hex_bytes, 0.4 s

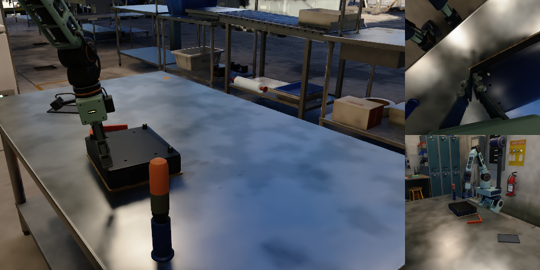R -252 438 894, 12 99 5, -27 -2 96, 4. Base. Camera 532, 0 38 92, 100 1 0

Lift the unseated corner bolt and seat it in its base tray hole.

7FA7DD807800800800FFF800800800
